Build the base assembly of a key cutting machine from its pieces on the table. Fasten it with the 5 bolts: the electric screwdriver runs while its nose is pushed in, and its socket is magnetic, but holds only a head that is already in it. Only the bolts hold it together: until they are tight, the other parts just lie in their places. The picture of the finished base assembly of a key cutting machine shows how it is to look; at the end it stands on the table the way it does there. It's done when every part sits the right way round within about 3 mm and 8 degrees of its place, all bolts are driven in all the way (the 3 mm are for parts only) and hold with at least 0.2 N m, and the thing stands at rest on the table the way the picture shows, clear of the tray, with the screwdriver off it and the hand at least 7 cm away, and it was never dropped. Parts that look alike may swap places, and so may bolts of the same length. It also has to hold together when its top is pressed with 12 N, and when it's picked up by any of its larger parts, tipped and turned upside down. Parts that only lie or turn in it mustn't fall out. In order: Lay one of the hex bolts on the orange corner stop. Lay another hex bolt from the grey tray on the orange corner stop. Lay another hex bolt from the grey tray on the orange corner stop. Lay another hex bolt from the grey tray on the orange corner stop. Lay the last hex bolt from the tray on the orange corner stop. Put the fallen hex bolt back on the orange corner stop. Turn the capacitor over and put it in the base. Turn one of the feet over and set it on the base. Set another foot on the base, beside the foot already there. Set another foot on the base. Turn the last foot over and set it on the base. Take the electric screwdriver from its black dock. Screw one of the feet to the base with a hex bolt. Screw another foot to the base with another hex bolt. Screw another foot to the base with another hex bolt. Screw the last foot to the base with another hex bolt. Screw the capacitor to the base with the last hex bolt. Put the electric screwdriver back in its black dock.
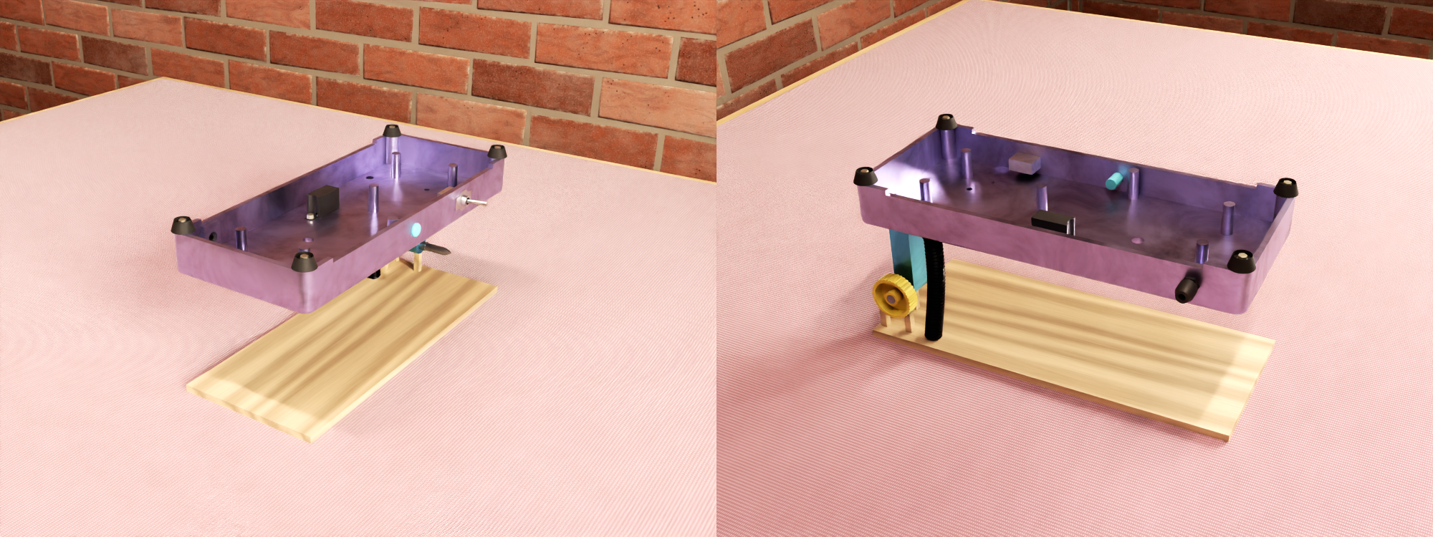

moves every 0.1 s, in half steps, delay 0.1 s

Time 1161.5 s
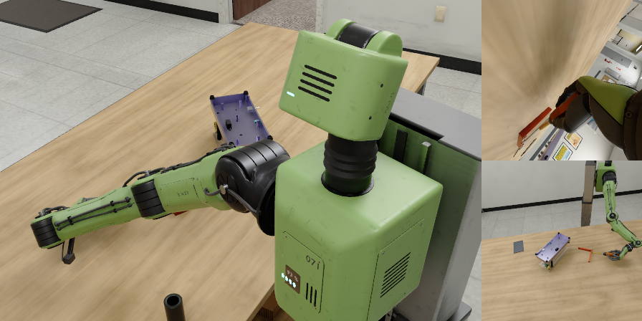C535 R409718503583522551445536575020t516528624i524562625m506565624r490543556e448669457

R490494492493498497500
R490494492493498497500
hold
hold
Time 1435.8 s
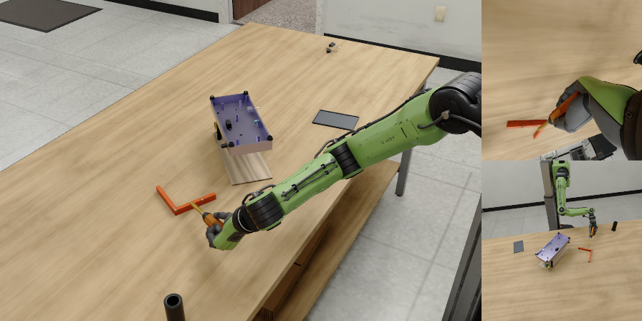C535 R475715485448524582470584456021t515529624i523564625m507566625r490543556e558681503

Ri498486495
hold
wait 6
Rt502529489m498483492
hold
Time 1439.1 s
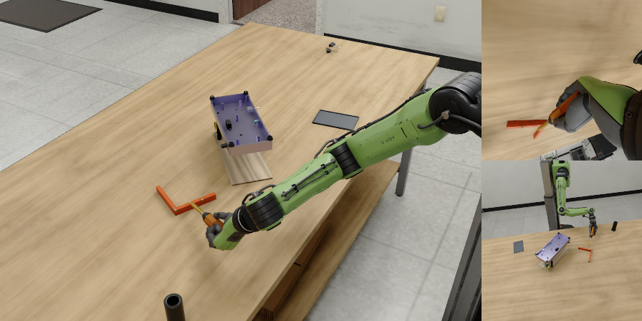C535 R475715485448524582470584456021t515529624i523564625m507566625r490543556e558681503

hold
hold
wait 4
Rt500529489
hold
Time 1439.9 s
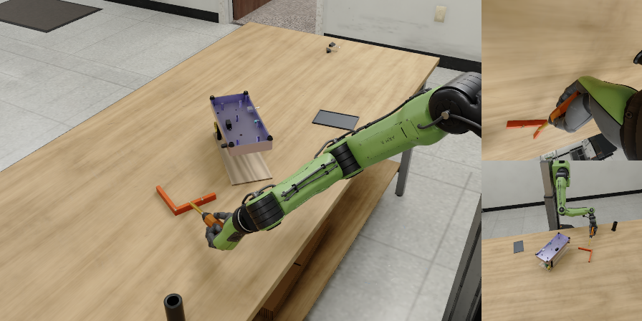C535 R475715485448524582470584456021t515529624i523564625m506566625r490543556e558681503

hold
hold
hold
hold
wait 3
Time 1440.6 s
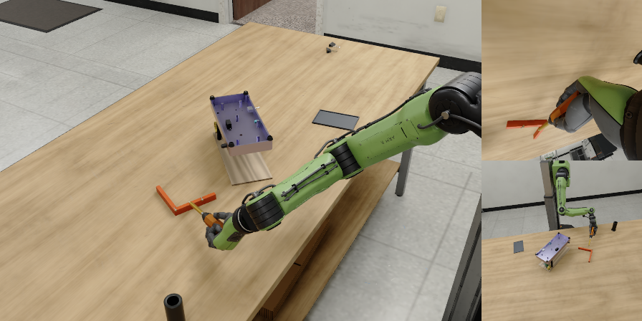C535 R475715485448524582470584456021t515529624i523564625m506567625r490543556e558681503

hold
hold
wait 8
Rt500529489
hold
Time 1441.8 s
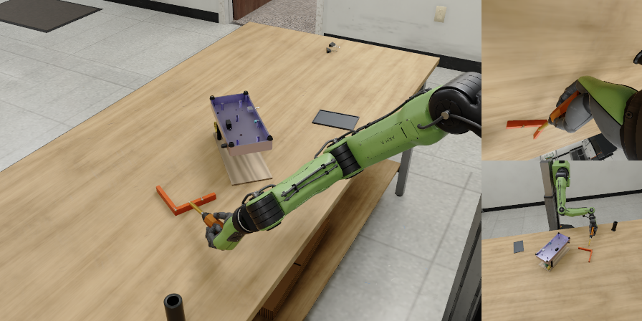C535 R475715485448524582470584456021t515529624i523564625m506567625r490543556e558681503

hold
hold
hold
hold
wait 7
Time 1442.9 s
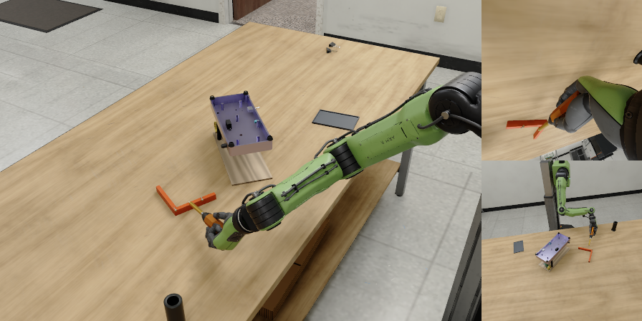C535 R475715485448524582470584456021t515529624i523564625m506567625r490543556e558681503

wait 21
Rt501529489
hold
hold
hold
hold
hold
hold
hold
hold
hold
hold
hold
hold
hold
hold
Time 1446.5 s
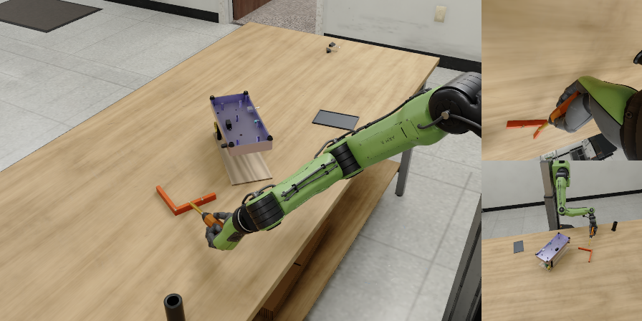C535 R475715485448524582470584456021t515529624i523564625m506567625r490543556e558681503

hold
hold
hold
hold
hold
hold
hold
hold
hold
hold
hold
hold
Ri498485495
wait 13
R495486496
R488468493502504501500
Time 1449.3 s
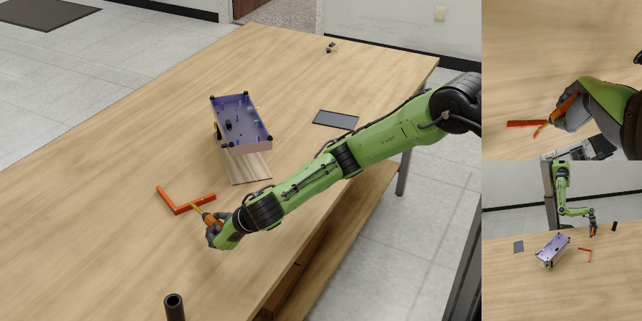C535 R475715485448524582470584456021t515529624i524564625m506567625r490543556e558681503

R480450490504506501500
R478438492504506501500
R476426491503506503500
R476416491504508501500
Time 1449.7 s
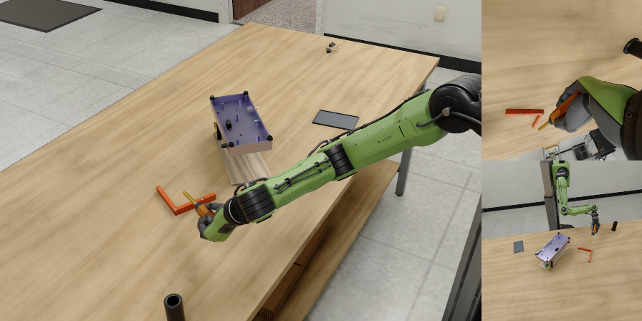C535 R471704483451522584468585459021t515529624i524564625m506567625r490543556e553680500

R479414492502510501500
R488420493502508501500
R493426497502506501500
R494436500500506500500
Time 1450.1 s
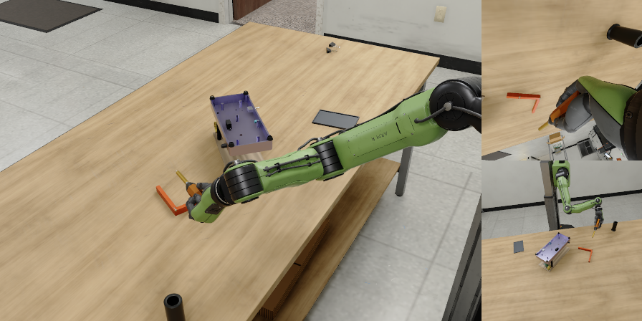C535 R467686481456521587465585461021t515529624i524564625m506567625r490543556e545675494

R496448499501506498500
R500458500501504498500
R502474501
R502488501
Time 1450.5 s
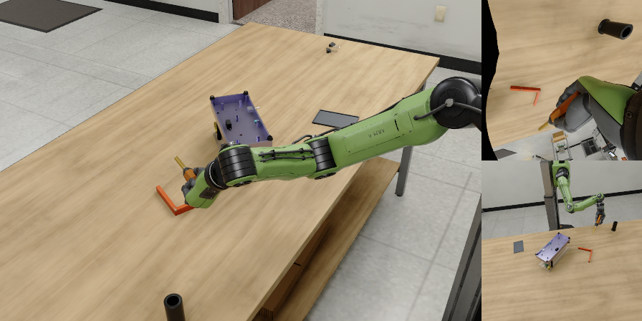C535 R466676481459522589465586463021t515529624i523564625m506567625r490543556e540671491

hold
hold
hold
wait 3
B498500498
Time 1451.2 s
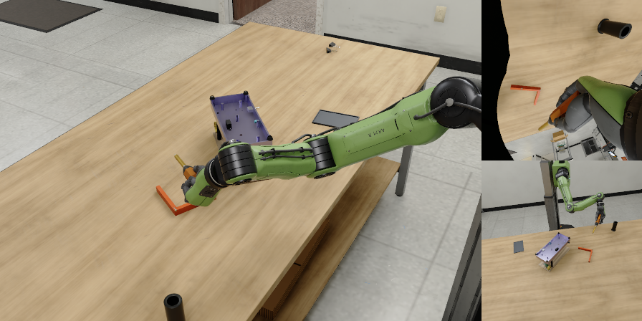C535 R466675481459522589465586463021t515529624i524564625m506567625r490543556e540671491

R503500510502504501500t502529489 B490500487
R506500530504510501500 B477501470
R510498553506516502500 B464501458
R516496555506514502500 B456501453
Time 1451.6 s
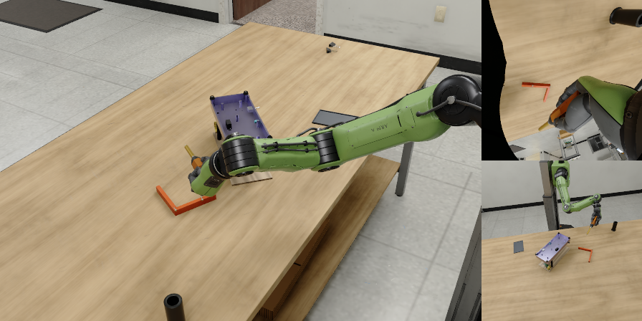C535 R473676497468520593461586468021t515529624i524564625m506567625r490543556e547670502

R513496535506510502500 B455501449
R506498517504508501500 B459501451
R500498500502502501500 B468500461
R491498478498494499500 B480500477
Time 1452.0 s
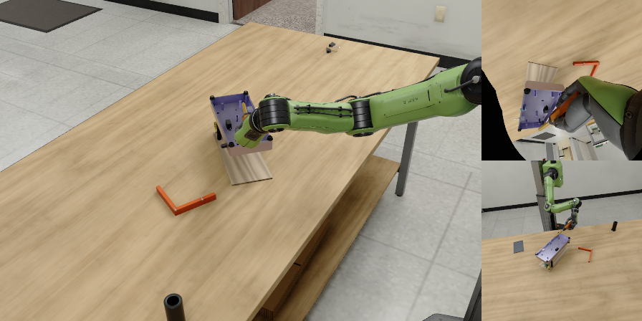C535 R503676545492516598454587482021t515529624i524564625m506566625r490543556e575668532

R481498453494486500500t501529489 B493499491
R479498447494484500500 B500499492
R489498472 B501499479
R507498515503504499500 B499499464
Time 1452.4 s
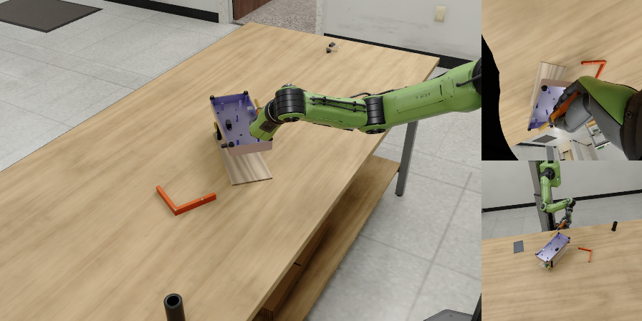C535 R509676546488520597455586477021t515529624i524564625m506566625r490543556e581670535

R522498544506514500500 B497499453
R523500543506514500500 B496499445
R519500530506512500500 B496499438
R516500525505510498500 B497500432
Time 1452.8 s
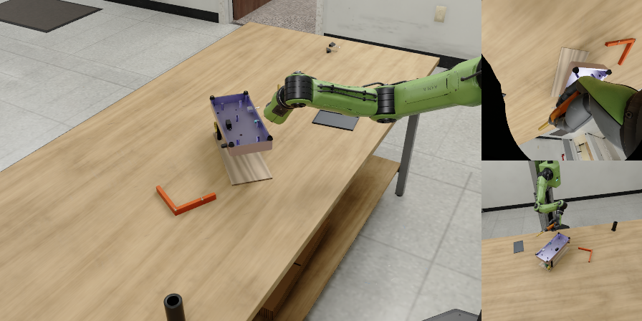C535 R526676573508517598452587489021t515529624i524564625m506566625r490543556e595668549

R517500523504510500500 B496500427
R515500518504508500500 B496500424
R513500511503504499500 B496500423
B495500424
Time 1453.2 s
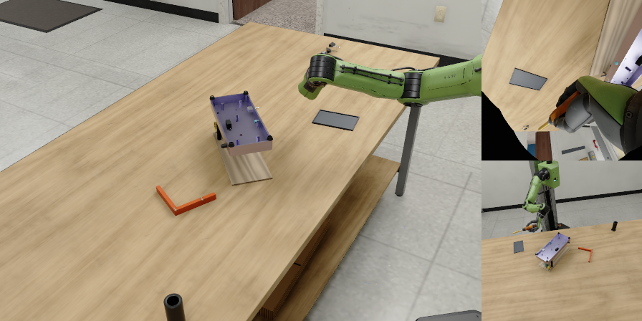C535 R560676606536513592452587506021t515529624i524564625m506566625r490543556e620667566

B495500428
R496496494499498502500 B496500434
R487496489497496501500 B497500440
R480496484497494501500 B497500448
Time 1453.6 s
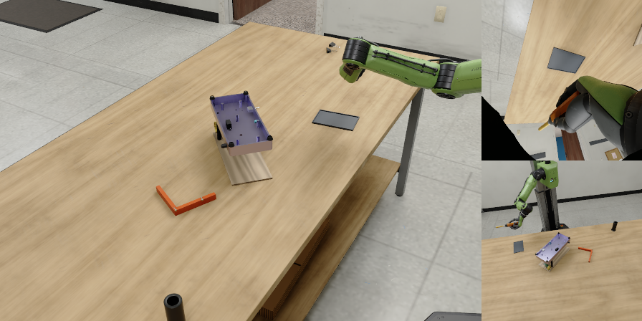C535 R598676627556513582455588517021t515529624i524564625m506566625r490543556e647667574

R475496482497492503500 B498500458
R471494481497488503500 B498500469
R465494479496486505500 B499500481
R460496476496486505500 B499499492
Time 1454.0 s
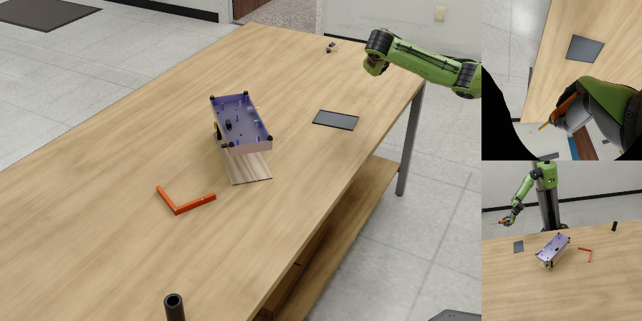C535 R616676633561517578454587517021t515529624i524564625m506566625r490543556e661668576

R461496479496486505500
R468496484497490503500
R482496491497494501500
R491498495499496502500
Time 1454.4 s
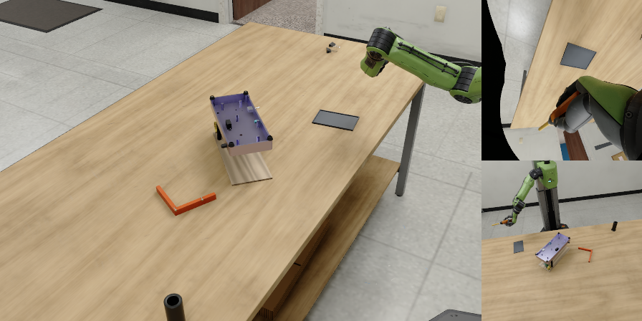C535 R611675630553521582450586511021t515529624i524564625m506566625r490543556e658671574

hold
hold
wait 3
B500500500
hold
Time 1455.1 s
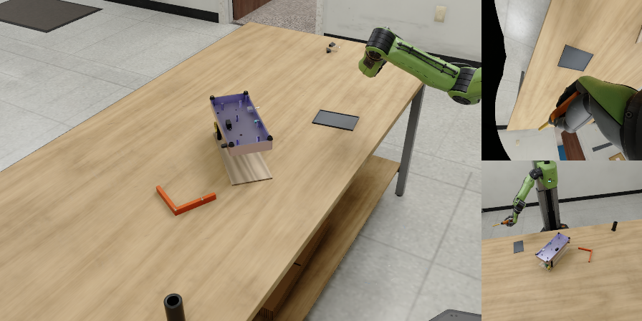C535 R609675630552522583449586509021t515529624i524564625m506566625r490543556e657671573

hold
hold
R495498496499502504500
R485496490497506509500
R471494485494508517500
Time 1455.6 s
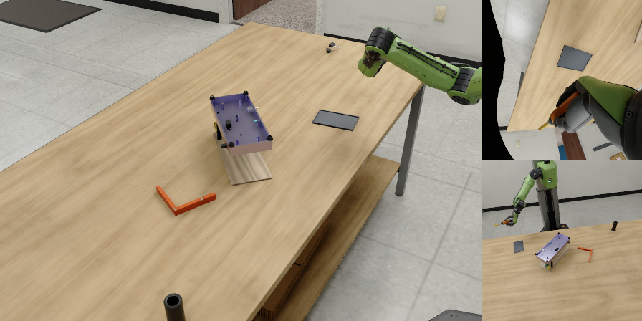C535 R609675629553524582447585509021t515529624i524564625m506566625r490543556e657671573

R462492482494510521500
R453490476493512525500
R446486473490512528500
R440482471489514530500
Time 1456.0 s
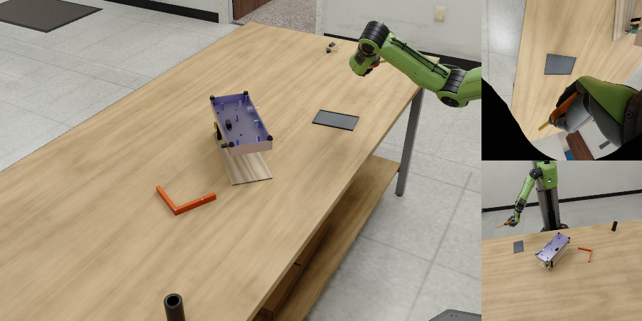C535 R600675625554538576434575509021t515529624i524564625m506566625r490543556e649671571

R437480468489514530500
R435476463487512529500
R434474460487512529500
R432472458487512529500
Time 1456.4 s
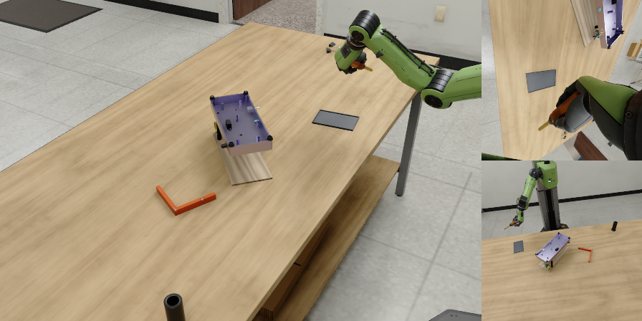C535 R586671617550556565420559510021t515529624i524564625m506566625r490543556e636669567

R431470457487512529500
R427466456487512529500
R426464453485510529500
R425466449485510529500
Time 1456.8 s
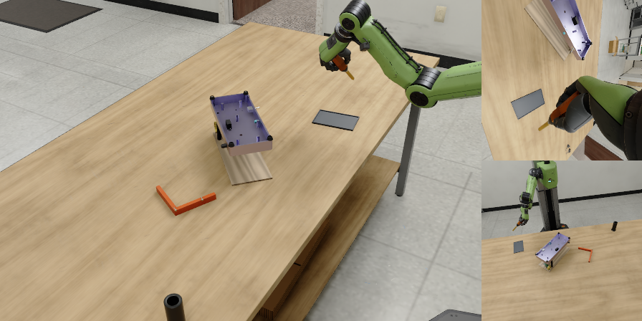C535 R570666607541573554410542513020t515529624i524563625m506566625r490543556e623665562

R427468445485510529500
R429474444484510526500
R428480441483510523500
R427484439483510523500
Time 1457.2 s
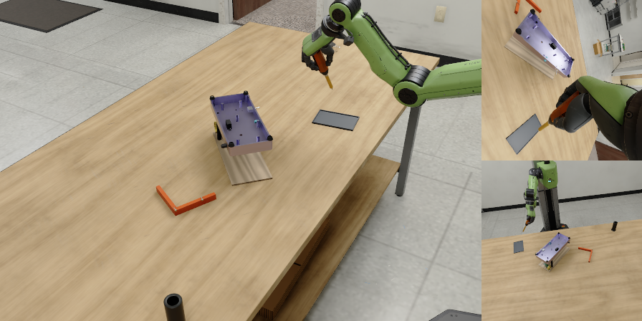C535 R553661595529586541404525516020t515529624i524563625m506566625r490543556e612660555

R430484436483510523500
R431484434483510523500
R433486433483510522500
R438486432482510521500
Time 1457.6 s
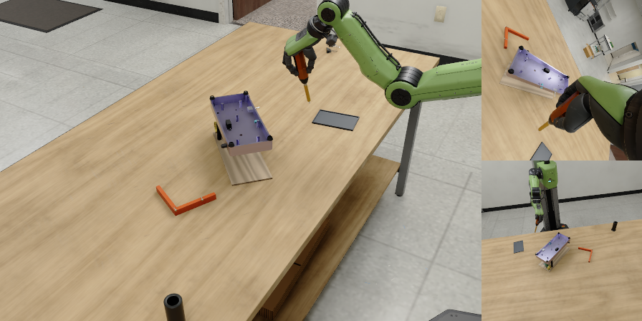C535 R537658580516595527403511522020t515529624i523563625m506566625r490543556e604657547

R439488430482510521500
R442486432482508519500
R446486433481508516500
R453486438484508515500
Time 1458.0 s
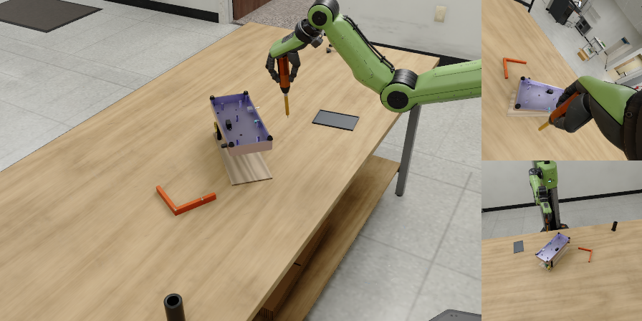C535 R524656565504599513404500528020t515529624i523563625m506566625r490543556e598654538

R461488445485506512500
R469490452488504510500
R476488461490504509500
R484490473493502506500
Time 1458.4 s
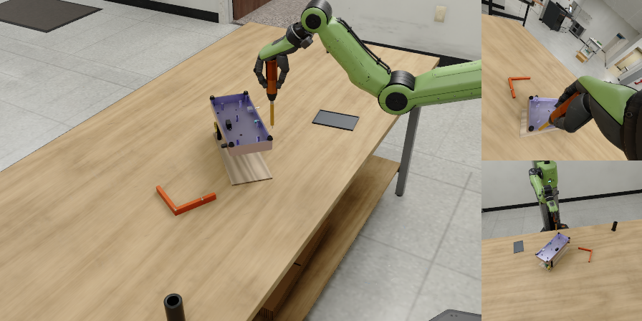C535 R515654553496600502406496532020t515529624i523563625m506566625r490543556e594652531

hold
hold
hold
hold
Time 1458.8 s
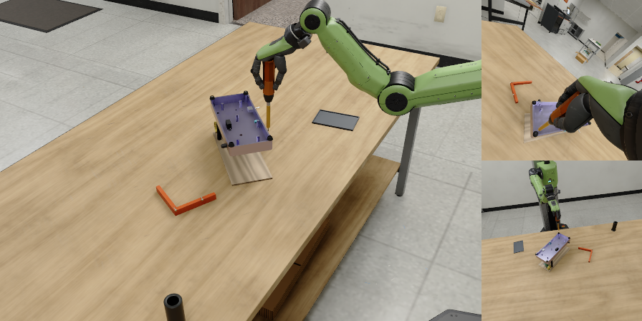C535 R513654551494600500406495533020t515529624i523563625m506566625r490543556e593651530

hold
hold
hold
hold
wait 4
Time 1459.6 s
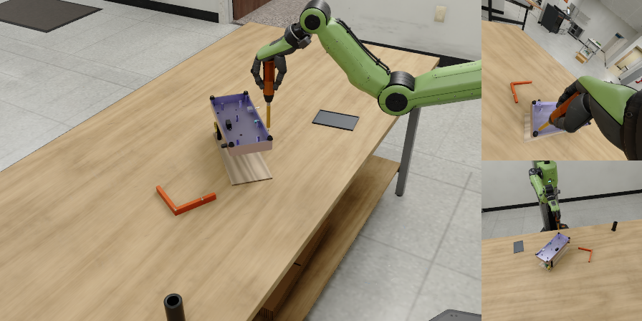C535 R514654551494600500406495533020t515529624i523563625m506566625r490543556e593652530

hold
Rm500483493
hold
hold
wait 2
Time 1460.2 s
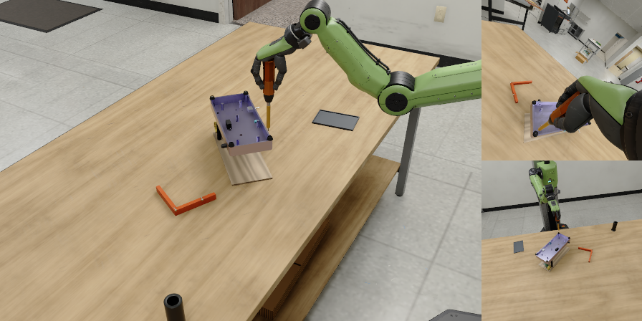C535 R514654551494600500406495533020t515529624i524563625m506566625r490543556e593652530

hold
hold
hold
hold
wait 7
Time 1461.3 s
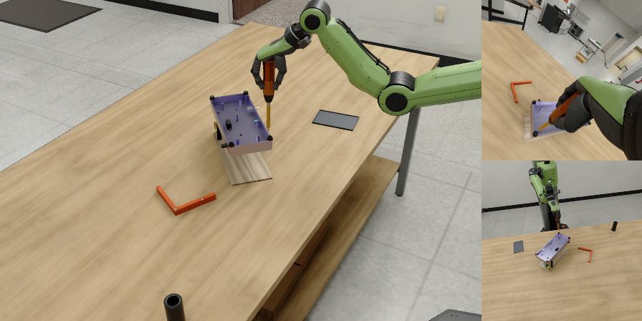C535 R514654551494600500406495533020t515529624i524563625m506566625r490543556e593652530

hold
hold
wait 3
Rt502529489
hold
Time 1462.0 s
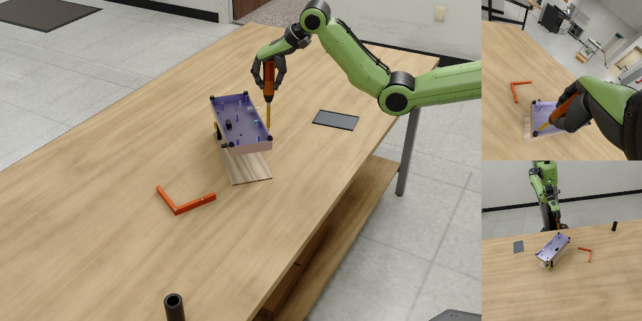C535 R514654551494600500406495533020t515529624i524563625m506566625r490543556e593652530

hold
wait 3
Ri497486495
hold
hold
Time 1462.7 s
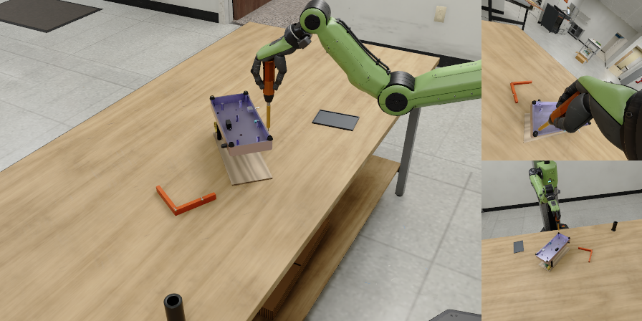C535 R514654551494600500406495533020t515529624i523563625m506566625r490543556e593652530

hold
hold
hold
hold
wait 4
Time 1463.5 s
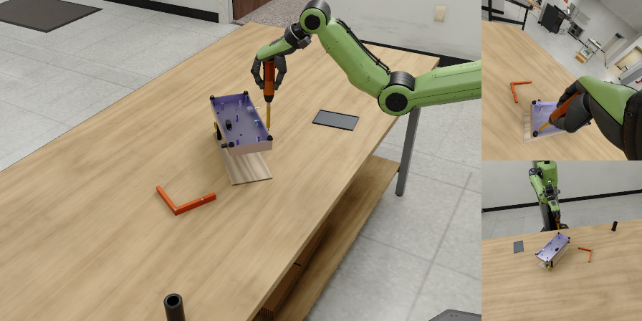C535 R514654551494600500406495533020t515529624i522563625m506566625r490543556e593652530

R502504501t502527490i499488496m500485494
R506518500501502498500t502525491m500486494
R508522501t502524492i498489496
R506516500t501523492m500487494
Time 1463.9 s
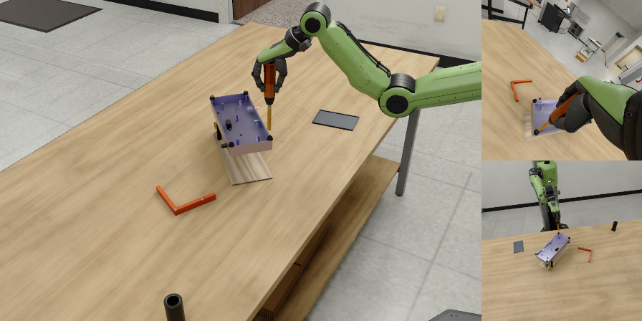C535 R514656551495600500406495534021t515529624i523563625m507566625r490543556e594653530

R503508499500500500500t501522493i498490497m500487495
R501502498i499491497m500488495
hold
hold
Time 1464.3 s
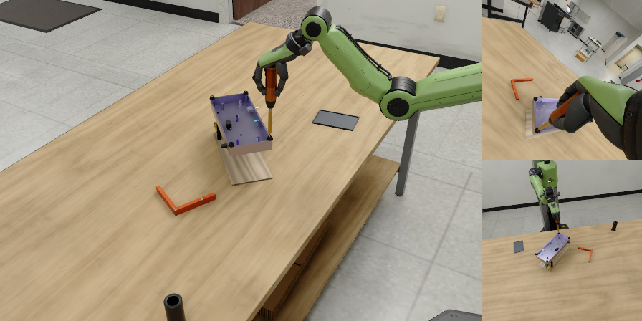C535 R515658551495600500406495534021t515528625i523563625m507566625r490543556e595655530

Rt501522493m499489496
hold
hold
hold
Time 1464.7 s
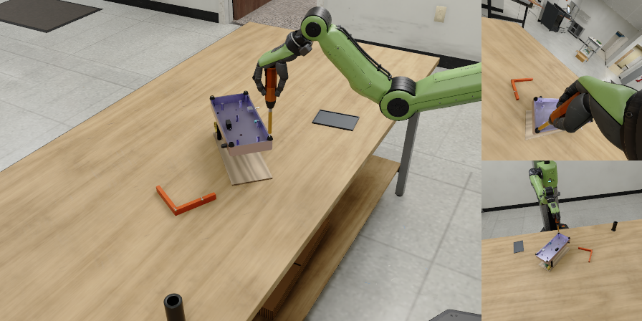C535 R515658551495600500406495534021t515528625i523563625m507566625r490543556e595655530

hold
hold
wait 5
Rt502521493
hold
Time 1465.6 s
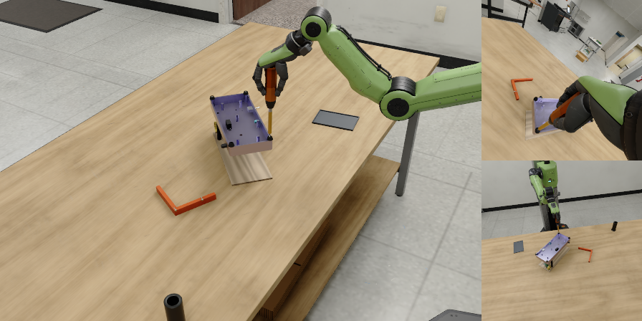C535 R515658551495600500406495534021t515528625i523563625m506566625r490543556e595655530

hold
hold
Rt501521493
hold
hold
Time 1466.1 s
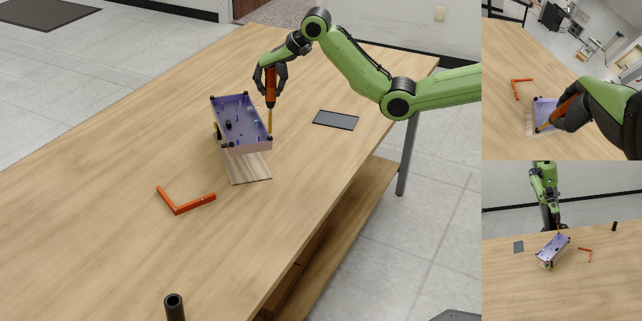C535 R515658551495600500406495534021t515529624i523563625m506566625r490543556e595655530

hold
hold
Ri499492497
hold
Rm500488495
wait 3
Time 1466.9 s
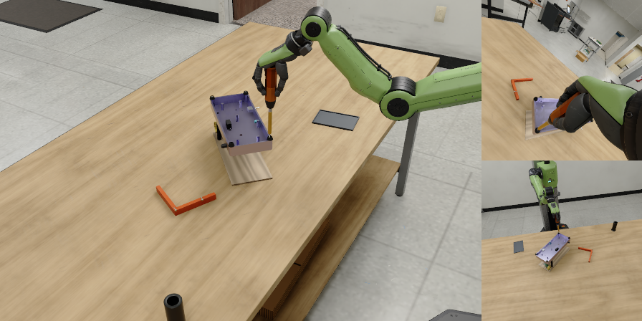C535 R515658551495600500406495534021t515529624i523563625m507566625r490543556e595655530

hold
hold
hold
hold
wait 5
